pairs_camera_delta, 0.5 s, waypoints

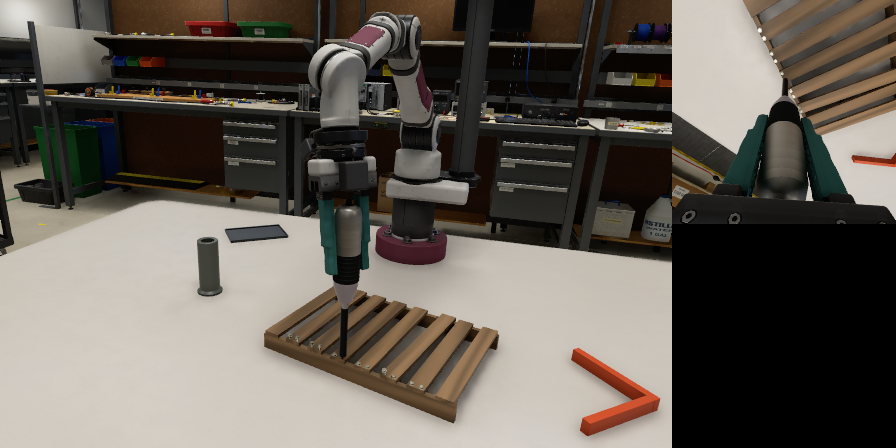R 15 51 651, 5 99 15, 89 -12 43, 36. Camera 428, 3 -95 -31

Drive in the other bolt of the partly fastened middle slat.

position x=+1 y=+3 z=+2 rotation rx=-0.1 ry=+0.0 rz=+0.0 grip=-10
